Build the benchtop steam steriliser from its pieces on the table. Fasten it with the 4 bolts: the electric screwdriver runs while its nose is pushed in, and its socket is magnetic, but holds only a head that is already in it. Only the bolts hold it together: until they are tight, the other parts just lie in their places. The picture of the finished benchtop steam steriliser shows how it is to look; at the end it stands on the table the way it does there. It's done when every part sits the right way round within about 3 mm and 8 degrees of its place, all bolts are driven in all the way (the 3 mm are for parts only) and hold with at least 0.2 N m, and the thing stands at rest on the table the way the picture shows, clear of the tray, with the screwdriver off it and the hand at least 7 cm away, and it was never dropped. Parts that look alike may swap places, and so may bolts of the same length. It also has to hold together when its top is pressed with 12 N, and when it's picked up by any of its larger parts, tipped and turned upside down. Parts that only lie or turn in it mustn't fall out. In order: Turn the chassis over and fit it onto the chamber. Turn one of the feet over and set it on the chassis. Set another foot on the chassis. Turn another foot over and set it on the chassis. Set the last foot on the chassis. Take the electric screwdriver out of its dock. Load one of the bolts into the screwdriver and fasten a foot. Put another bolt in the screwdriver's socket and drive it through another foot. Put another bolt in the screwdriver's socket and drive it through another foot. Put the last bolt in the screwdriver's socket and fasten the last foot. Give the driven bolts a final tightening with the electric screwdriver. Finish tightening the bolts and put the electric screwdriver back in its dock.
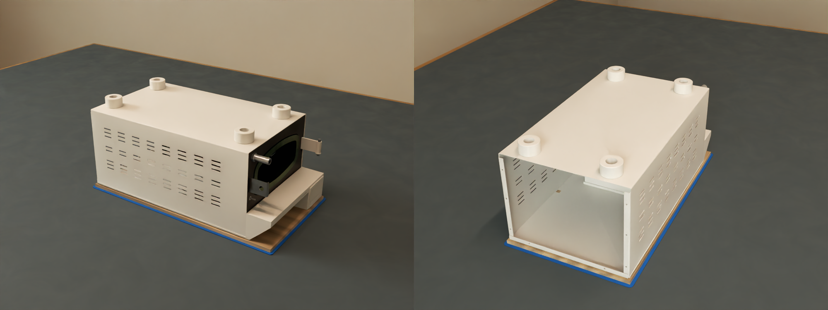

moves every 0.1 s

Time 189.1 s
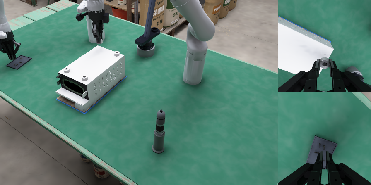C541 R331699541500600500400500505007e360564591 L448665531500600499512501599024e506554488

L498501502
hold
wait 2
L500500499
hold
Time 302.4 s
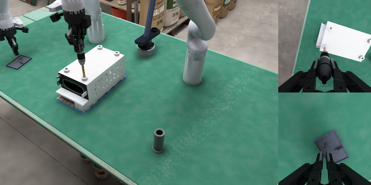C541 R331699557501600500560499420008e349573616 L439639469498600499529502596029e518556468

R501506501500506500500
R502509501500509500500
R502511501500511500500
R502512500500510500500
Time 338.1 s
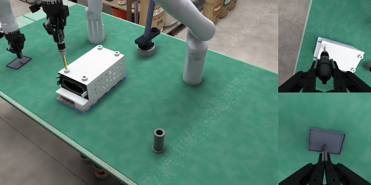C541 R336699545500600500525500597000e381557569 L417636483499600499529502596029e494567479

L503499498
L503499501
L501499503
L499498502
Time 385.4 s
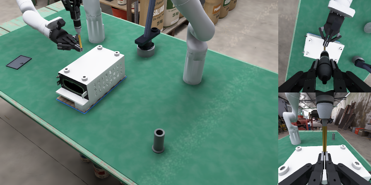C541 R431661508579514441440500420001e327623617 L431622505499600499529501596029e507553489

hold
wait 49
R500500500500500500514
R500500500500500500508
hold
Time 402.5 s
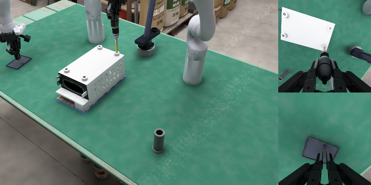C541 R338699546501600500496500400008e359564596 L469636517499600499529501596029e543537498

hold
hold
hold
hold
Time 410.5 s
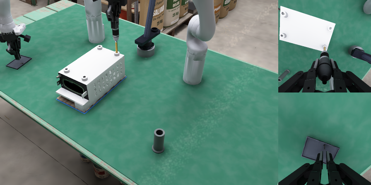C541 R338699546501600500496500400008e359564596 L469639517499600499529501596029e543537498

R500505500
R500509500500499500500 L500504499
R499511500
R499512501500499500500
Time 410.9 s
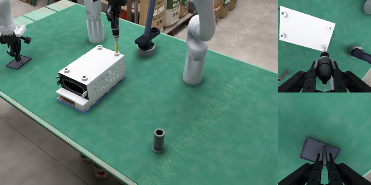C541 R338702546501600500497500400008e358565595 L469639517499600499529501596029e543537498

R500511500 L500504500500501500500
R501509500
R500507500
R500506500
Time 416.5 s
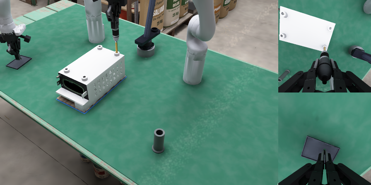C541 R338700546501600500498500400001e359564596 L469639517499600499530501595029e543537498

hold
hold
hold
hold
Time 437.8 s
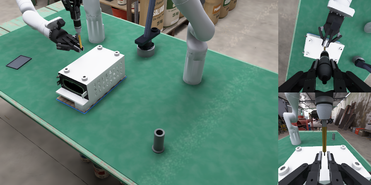C541 R431661507580514441440501420014e326625617 L431622505499600499530501595029e508552491

R494499505e502489506
R488498509501500503500 L501499501
R481496513502500507500 L502500503
R477495517504499513500 L506501509
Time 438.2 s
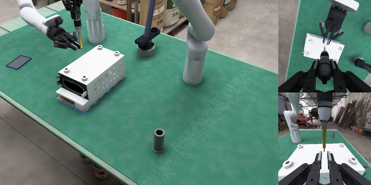C541 R426660511579519441440499420014e329616622 L431622505499600499530501595029e508552491

R474495520506498518500 L512502517
R473494522507496521500 L518503527
R472492521508496524500 L522506535
R472490521509495525500 L524510539e516489509
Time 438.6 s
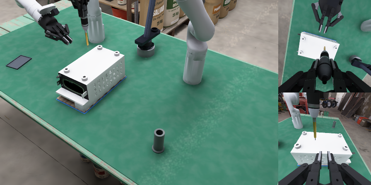C541 R415658520571546447445489417014e345581628 L438624516499600499530501595029e514548495

R472487520509494525500 L524512539
R472485520510493525500 L520513531
R474484520511493525500 L516512524
R474483520511492524500 L509509513
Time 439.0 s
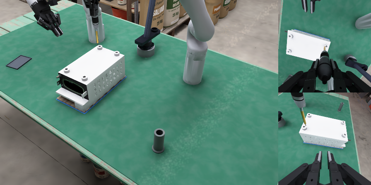C541 R404653529553575461457483411014e372553626 L447630529499600499530502595029e519545498

R474483519511492523500 L504504506
R474483519512491523500 L501500502
R475482519513490523500
R474482518513491522500 L500500500
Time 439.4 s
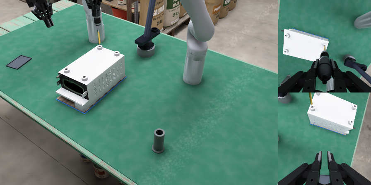C541 R393646537528594479474487404014e395541620 L448631531499600499530501595029e519545499

R476483517513491521500
R479485515512492518500
R484488511510494514500
R489492508507497509500
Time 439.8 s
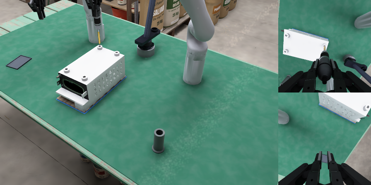C541 R384640544505600496486497401014e405537615 L448632531499600499530501595029e519545499

R495496504504498505500
hold
hold
R500500500
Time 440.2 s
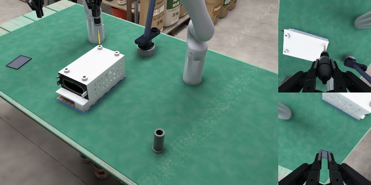C541 R382639545500600500488500401014e406537614 L448632531499600499530501595029e519545499

hold
hold
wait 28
L500502500
L500504499
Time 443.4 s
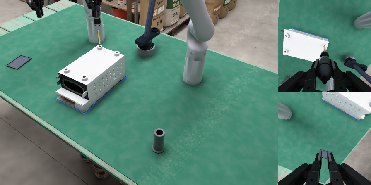C541 R382639545501600500488500401014e406537614 L448632531499600499530501595029e519545499

L500506499
L499506499
L499505500
L500504500
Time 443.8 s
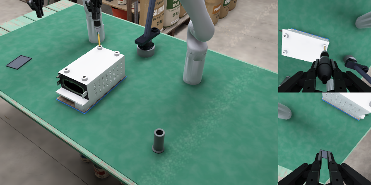C541 R382639545501600500488500401014e406537614 L447635531499600499530501595029e518545498

L500504500
L500504500
L500502500
hold
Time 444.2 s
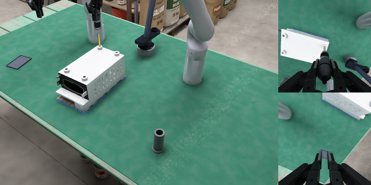C541 R382639545501600500488500401014e406537614 L447636531499600499530501595029e518545498

hold
hold
hold
hold
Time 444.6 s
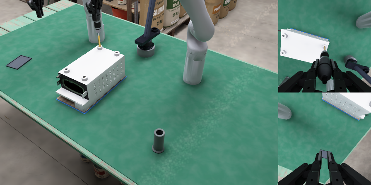C541 R382639545501600500488500401014e406537614 L448636531499600499530501595029e518545498

hold
hold
hold
hold
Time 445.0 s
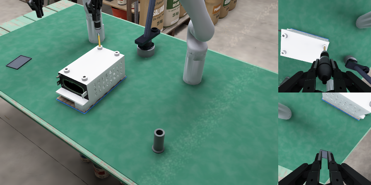C541 R382639545501600500488500401014e406537614 L447636531499600499530501595029e518545498

hold
hold
L500500500
L500501499
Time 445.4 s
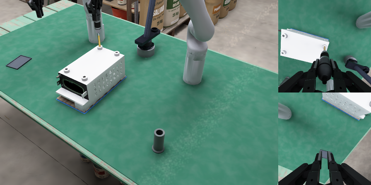C541 R382639545501600500488500401014e406537614 L448636531499600499530501595029e518545498

L500502498
L501501498
L503501500
L502501502
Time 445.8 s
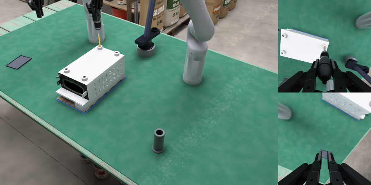C541 R382639545501600500488500401014e406537614 L448636531498600499530501596029e519545498

L500501503
L498502502
L498502500
L499502498
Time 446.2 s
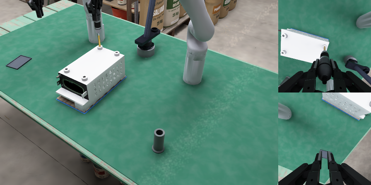C541 R382639545501600500488500401014e406537614 L447637531499600498530502595029e518545499

L501501497
L502501498
L502501501
L500501502
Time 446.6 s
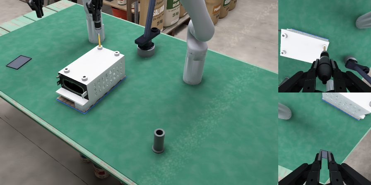C541 R382639545501600500488500401014e406537614 L448636531498600499530501595029e519545498

L499502502
L498502500
L499502498
hold
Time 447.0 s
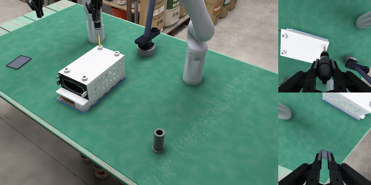C541 R382639545501600500488500401014e406537614 L447637531499600499530501595029e518545498

L501501498
L501501500
L501501501
L499502501
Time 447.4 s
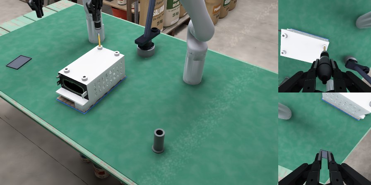C541 R382639545501600500488500401014e406537614 L448636531499600499530501595029e519545498

hold
L499502499
L500502498
hold
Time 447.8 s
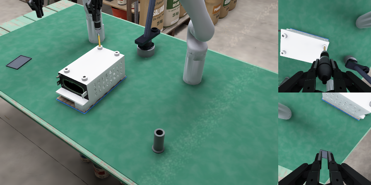C541 R382639545501600500488500401014e406537614 L448637531499600499530501595029e518545498

L501501500
hold
hold
hold
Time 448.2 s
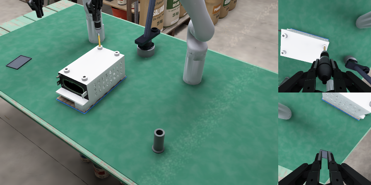C541 R382639545501600500488500401014e406537614 L448636531499600499530501595029e519545498

L500502499
hold
hold
hold
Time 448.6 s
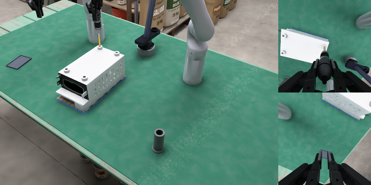C541 R382639545501600500488500401014e406537614 L448637531499600499530501595029e519545498

hold
hold
hold
hold
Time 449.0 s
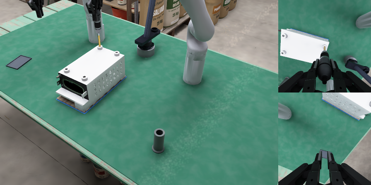C541 R382639545501600500488500401014e406537614 L448637531499600499530501595029e519545498

hold
hold
hold
hold
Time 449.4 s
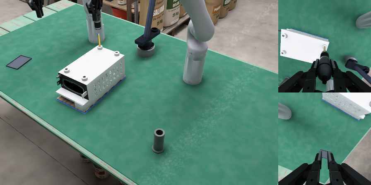C541 R382639545501600500488500401014e406537614 L448637531499600499530501595029e519545498

hold
hold
hold
hold
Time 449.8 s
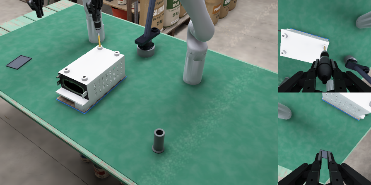C541 R382639545501600500488500401014e406537614 L448637531499600499530501595029e519545498

hold
hold
hold
hold
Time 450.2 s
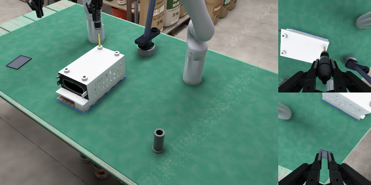C541 R382639545501600500488500401014e406537614 L448637531499600499530501595029e519545498

hold
hold
hold
hold
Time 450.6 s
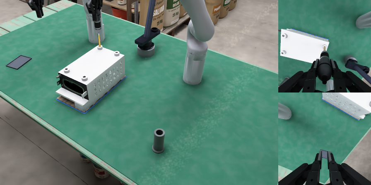C541 R382639545501600500488500401014e406537614 L448637531499600499530501595029e519545498

hold
hold
hold
hold
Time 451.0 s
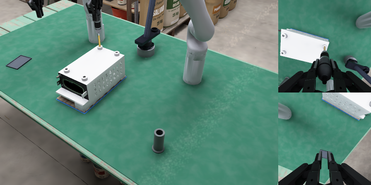C541 R382639545501600500488500401014e406537614 L448637531499600499530501595029e519545498

hold
hold
hold
hold
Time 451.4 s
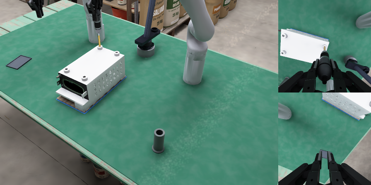C541 R382639545501600500488500401014e406537614 L448637531499600499530501595029e519545498

hold
hold
hold
hold
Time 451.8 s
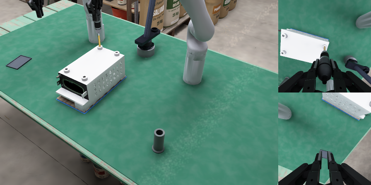C541 R382639545501600500488500401014e406537614 L448637531499600499530501595029e519545498

hold
hold
hold
hold
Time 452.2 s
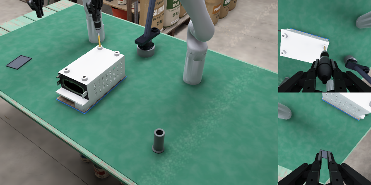C541 R382639545501600500488500401014e406537614 L448637531499600499530501595029e519545498

hold
hold
hold
hold
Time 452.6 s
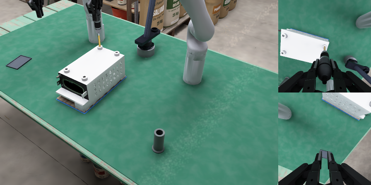C541 R382639545501600500488500401014e406537614 L448637531499600499530501595029e519545498

hold
hold
hold
hold
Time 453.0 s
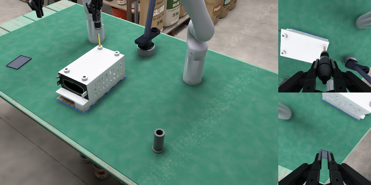C541 R382639545501600500488500401014e406537614 L448637531499600499530501595029e519545498

hold
hold
hold
hold
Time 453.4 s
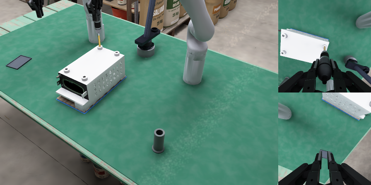C541 R382639545501600500488500401014e406537614 L448637531499600499530501595029e519545498

hold
hold
hold
hold
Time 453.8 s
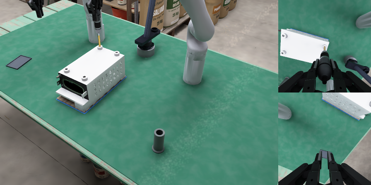C541 R382639545501600500488500401014e406537614 L448637531499600499530501595029e519545498

hold
hold
hold
hold
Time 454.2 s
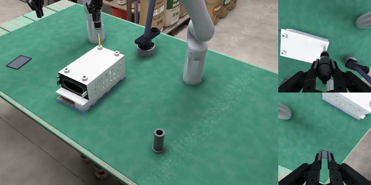C541 R382639545501600500488500401014e406537614 L448637531499600499530501595029e519545498

hold
hold
hold
hold
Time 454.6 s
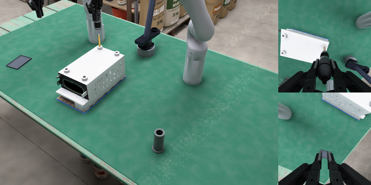C541 R382639545501600500488500401014e406537614 L448637531499600499530501595029e519545498

hold
hold
hold
hold
